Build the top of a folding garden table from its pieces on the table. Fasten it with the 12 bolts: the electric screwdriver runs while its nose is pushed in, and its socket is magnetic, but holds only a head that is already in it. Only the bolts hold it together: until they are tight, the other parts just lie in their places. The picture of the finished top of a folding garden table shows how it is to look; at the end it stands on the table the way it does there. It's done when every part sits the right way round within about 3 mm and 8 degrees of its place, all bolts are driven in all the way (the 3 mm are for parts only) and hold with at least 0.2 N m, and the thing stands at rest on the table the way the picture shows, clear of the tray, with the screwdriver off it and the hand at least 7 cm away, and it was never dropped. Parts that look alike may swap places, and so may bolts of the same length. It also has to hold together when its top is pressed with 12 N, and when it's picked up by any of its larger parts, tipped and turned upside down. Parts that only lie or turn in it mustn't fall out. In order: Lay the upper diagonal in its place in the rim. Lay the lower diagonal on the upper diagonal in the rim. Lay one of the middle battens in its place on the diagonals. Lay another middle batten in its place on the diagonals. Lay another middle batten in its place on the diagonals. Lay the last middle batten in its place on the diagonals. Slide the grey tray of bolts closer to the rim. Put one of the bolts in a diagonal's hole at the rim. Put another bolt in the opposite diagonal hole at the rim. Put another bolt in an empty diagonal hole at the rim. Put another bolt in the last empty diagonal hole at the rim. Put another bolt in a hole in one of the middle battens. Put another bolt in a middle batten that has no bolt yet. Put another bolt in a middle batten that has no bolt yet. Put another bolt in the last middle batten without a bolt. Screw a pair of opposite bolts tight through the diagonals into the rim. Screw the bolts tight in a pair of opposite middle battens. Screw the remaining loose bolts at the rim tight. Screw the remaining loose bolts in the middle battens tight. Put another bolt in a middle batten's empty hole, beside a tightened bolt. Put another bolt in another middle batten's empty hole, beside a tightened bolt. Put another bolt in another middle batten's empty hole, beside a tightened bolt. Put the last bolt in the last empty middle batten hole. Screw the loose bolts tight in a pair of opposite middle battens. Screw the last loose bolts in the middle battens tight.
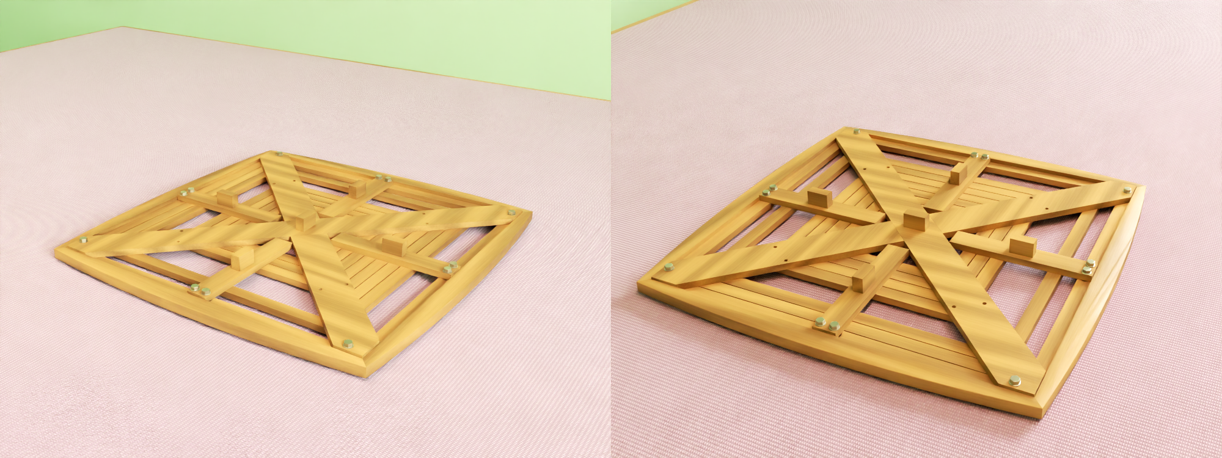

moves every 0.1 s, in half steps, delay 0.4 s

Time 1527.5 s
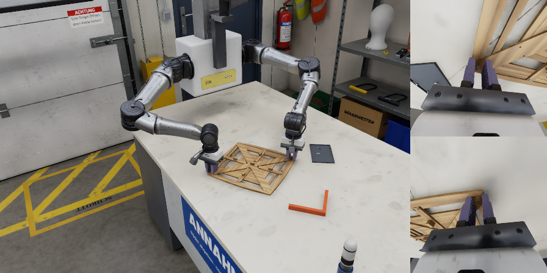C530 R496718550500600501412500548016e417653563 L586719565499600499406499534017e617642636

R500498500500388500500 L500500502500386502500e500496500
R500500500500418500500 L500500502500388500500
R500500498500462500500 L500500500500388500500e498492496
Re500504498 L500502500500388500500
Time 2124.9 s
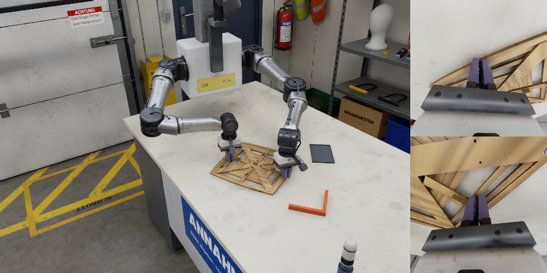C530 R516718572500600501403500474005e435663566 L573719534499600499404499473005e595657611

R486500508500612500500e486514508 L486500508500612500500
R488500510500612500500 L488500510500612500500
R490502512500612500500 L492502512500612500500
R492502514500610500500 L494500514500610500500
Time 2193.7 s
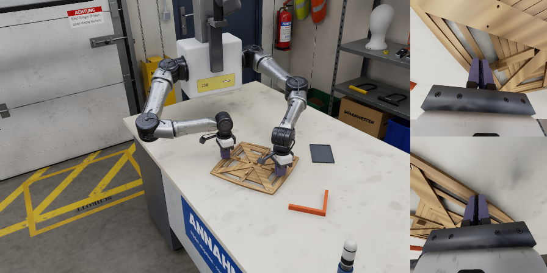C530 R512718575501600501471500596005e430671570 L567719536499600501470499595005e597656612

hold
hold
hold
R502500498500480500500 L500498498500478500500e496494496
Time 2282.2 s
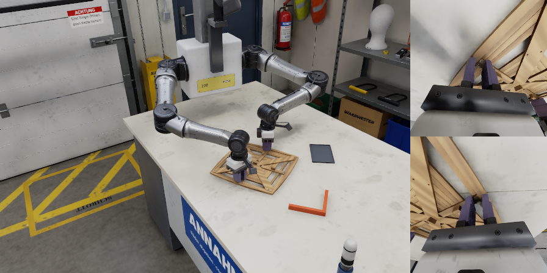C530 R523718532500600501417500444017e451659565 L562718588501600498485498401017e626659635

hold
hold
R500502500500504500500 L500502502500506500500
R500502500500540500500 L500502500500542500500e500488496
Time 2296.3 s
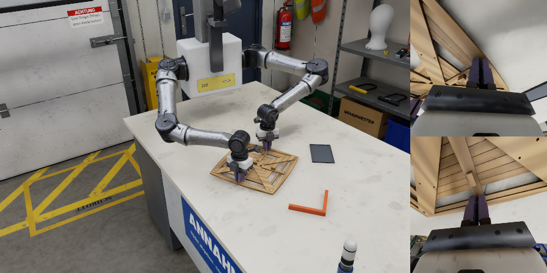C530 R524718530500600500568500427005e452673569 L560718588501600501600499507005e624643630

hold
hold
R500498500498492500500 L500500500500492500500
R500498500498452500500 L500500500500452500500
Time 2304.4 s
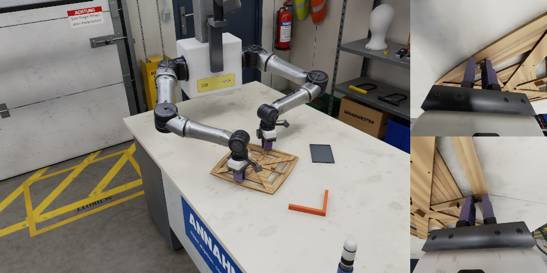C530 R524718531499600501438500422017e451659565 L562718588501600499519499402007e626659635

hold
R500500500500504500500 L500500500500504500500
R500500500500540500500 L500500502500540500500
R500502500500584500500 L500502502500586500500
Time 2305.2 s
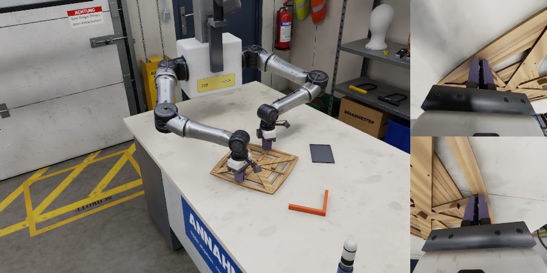C530 R524718532499600501428500430005e451659565 L562718588501600499507499400005e626659635

R500500500498614500500 L500502500500614500500
R500502500500614500500 L500502500502614500500
R500502500500616500500 L500502502500614500500e496482494
R500502500500614500500 L500502502500614500500
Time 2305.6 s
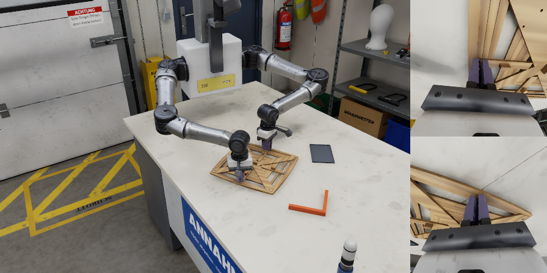C530 R524718532500600502400500508005e451661565 L562718587500600498429499429005e626656634

R500502500500614500500 L500502502500614500500
R498500500500616500500 L500502502500614500500
R498500500500616500500 L500500502500616498500e496482494
R500500500500614500500e500516504 L500500502500616498500
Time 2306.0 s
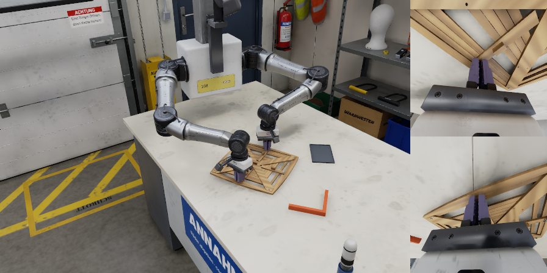C530 R525718532501600501442499582005e451663566 L562718587498600499400499508005e626652633

R500500500500614502500 L500500500500614500500e498484494
R500500500500616502500 L500500500500614500500
R500500500498616500500 L500500500500614500500
R500500500498614500500 L500500500500614500500e496486496
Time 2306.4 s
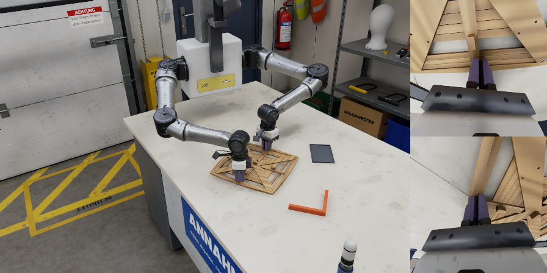C530 R525718531502600501526499597005e451665566 L561718586499600500443499582005e626649632

R500500500500614500500 L500500500500614500500
R500502500500614500500 L502502500500614500500
R500502500500614500500 L500500500500614500500e498488496
R500500502500616500500 L500500500500616500500
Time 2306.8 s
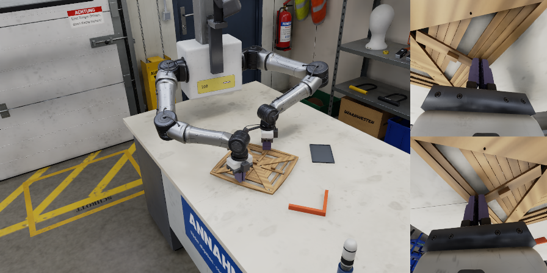C530 R525718530501600499591500542005e451669567 L560718587499600501526499597005e625646631

R500500500500616500500 L500500500500616500500
R502500500500610500500 L500500500498612500500e496486496
R502500500500574500500 L500500500500576500500
R500500500500530500512 L500500500500528500512
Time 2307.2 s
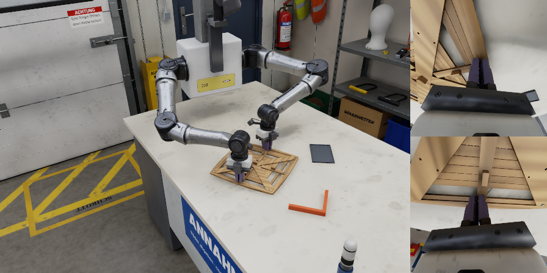C530 R524718530500600499591500458005e451672568 L560719588500600502590499543005e625643630

hold
R500498500 L500498500
hold
R500498500500496500500 L500500500500496500500
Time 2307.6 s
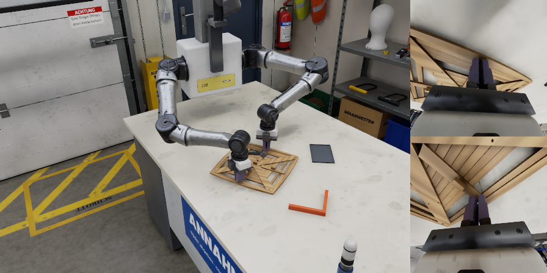C530 R524718530499600500537500407005e453674569 L561719588502600501595499469005e624641629

R500500500500460500500 L500500500500462500500
R500500500500414500500 L500500500500416500500
R500500500500392500500 L500500500500390500500e502508502
R500500500500386500500 L500500498500386500500
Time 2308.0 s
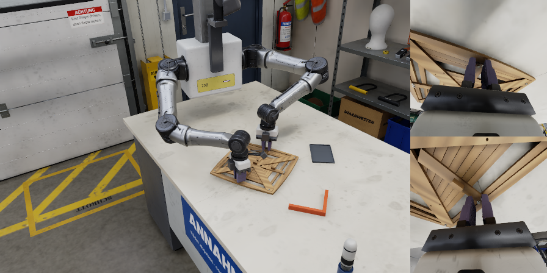C530 R524718530499600500534500406017e452674569 L561718588501600501594499467017e624641630

R500500500500384500500 L500500500500386500500
R500500500500386500500 L500500500500386500500
R500500500500386500500 L500500500500386500500e500508502
R500500500500386500500e498488498 L500500500500384500500
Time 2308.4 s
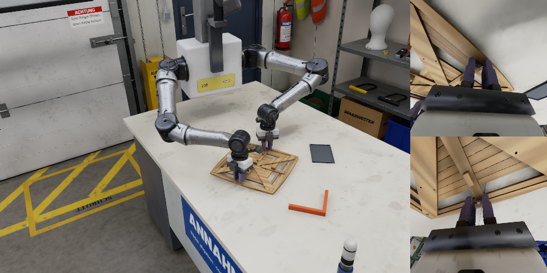C530 R524718530499600499577500437017e452672568 L560718588501600501598499519017e624642630

R500500500500386500500 L500500500500386500500e502510502
R498502502502386500500 L500500502500386500500
R500496500500386500500 L500496500500386500500
R500500498500386500500 L500502500500386500500e500510504
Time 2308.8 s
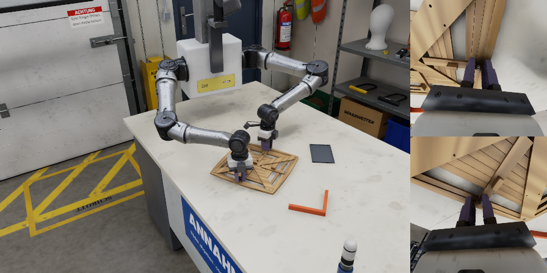C530 R525718530500600499598500519017e451668567 L560718587500600501548499588017e625645631

R500500500500386500500 L500502498500386500500
R502500500500386500500 L500502500500386500500
R500502500500386500500 L500502502500386500500e502514504
R500498500502386500500 L500498500500386500500
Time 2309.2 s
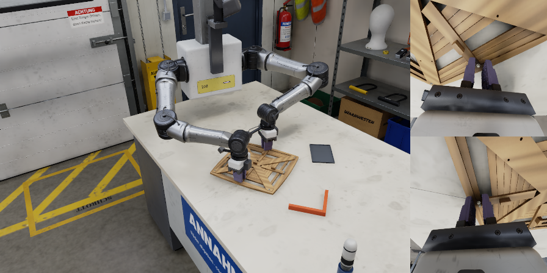C530 R525718531501600500539500592017e451666566 L561718587499600500454499589017e626648632

R500500500502384500500 L500500498500386500500
R500500500500386500500 L500500500500386500500e502514504
R498500500500386500500 L498500500500386500500
R498500500500386500500 L498500500500386500500e502512504
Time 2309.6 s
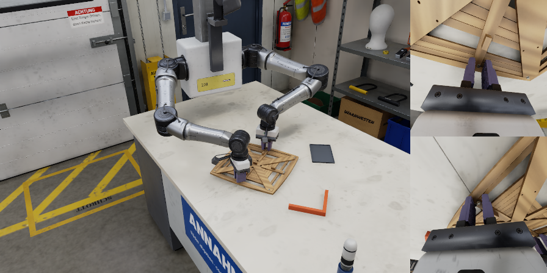C530 R525718532501600501465500594017e451663566 L562718587499600500405499532017e626651633

R500498500500386500500 L500500500500386500500
R502500500500386500500 L500500500498386500500
R502500500500386500500 L500500500500386500500e502514506
R500500500500390500500 L500500500500390500500
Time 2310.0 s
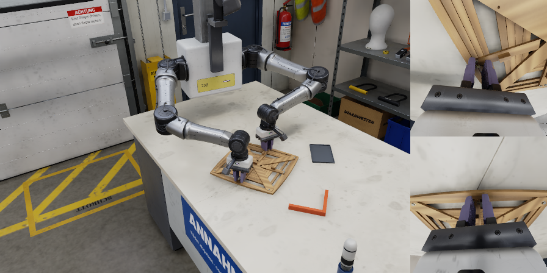C530 R524718532500600501405499532017e451661565 L562718587500600499414499448017e626654633

R498500500500426500500 L500500500500424500500
R498500500500470500500 L500502500500470500500
R500500500
hold
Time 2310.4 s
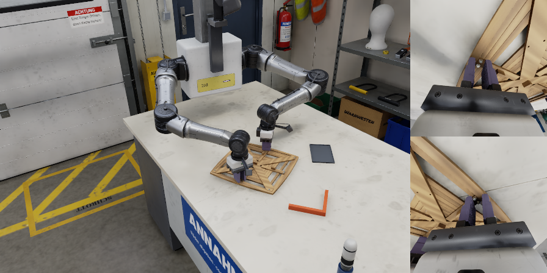C530 R524718532499600501414500448017e451659565 L562718588501600499485499401017e626657634

hold
hold
hold
hold
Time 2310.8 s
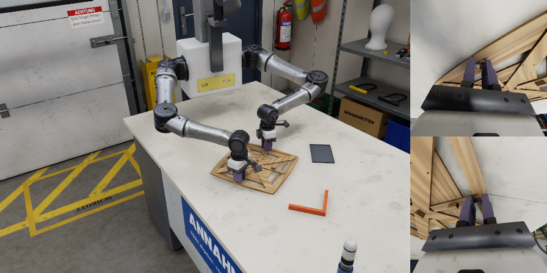C530 R523718531499600500436500423017e451659565 L562718588501600499519499402017e626659635

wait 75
L500500500500498500500
R502500500500498500500 L500498502500492500500
R502500500500496500489 L502498502500488500489
R502500500500496500500 L502500502500492500500
hold
hold
hold
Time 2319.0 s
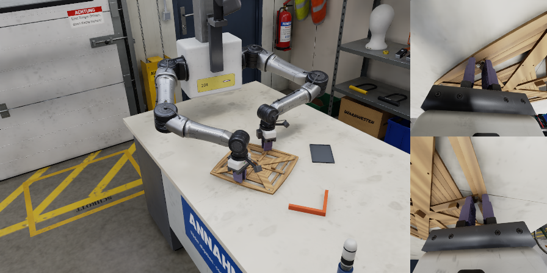C530 R524718531499600501437500423017e451659565 L562718588501600499521499402017e626659635

hold
hold
hold
R500500500500506500500 L500500500500504500500
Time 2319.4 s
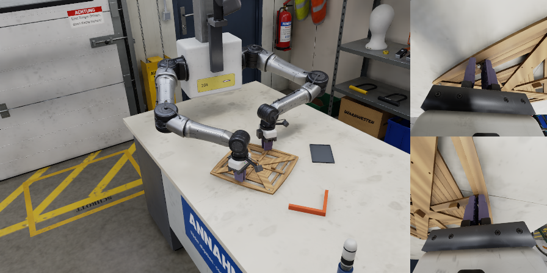C530 R524718531499600500438500422005e451659565 L562718589502600499524499403011e626659635

R500500500500544500500 L500500500500540500500e500490496
R500502500500588500500 L500502500500582500500
R500502500500610500500 L500502500500602500500
R500502500500614500500 L500502500500606500500e500482494
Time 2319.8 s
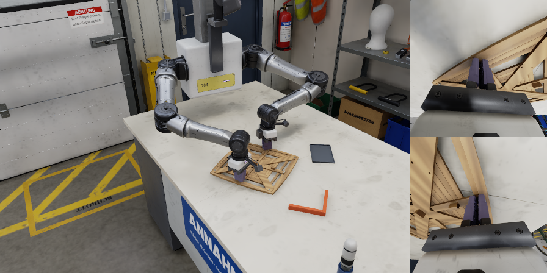C530 R524718531499600501438500422005e451659565 L562718589501600499524499403005e626659635

R500500500500614500500 L500502500500606500500
R500500500500614500500 L500502500500606500500
R500500500500616498500 L500500500500608500500e498484496
R500500500500616498500 L500500502502608500500
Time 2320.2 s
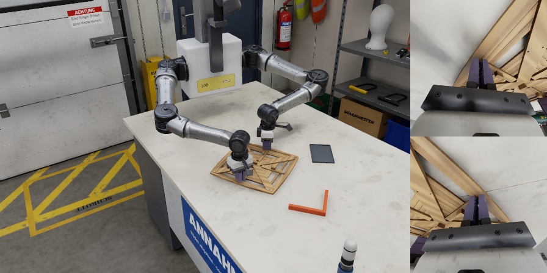C530 R524718532500600501403500477005e451660565 L562718588501600499464499407005e627656634

R500502500500614500500 L500500500502606500500
R500500500500614500500 L500500500500606500500e498484494
R500500500500614500500 L500500500498606500500
R500500500500616500500 L500500500500608500500
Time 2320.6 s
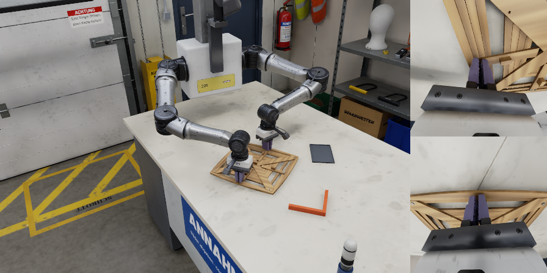C530 R525718532501600501414500551005e451662565 L562718587500600498412499453005e626654634

R500500500500616500500 L500500500500608500500
R500500500500614500500 L500500500500606500500e498484494
R500500498500614500500 L502500500500606500500
R500500498500614500500 L502500500500606498500
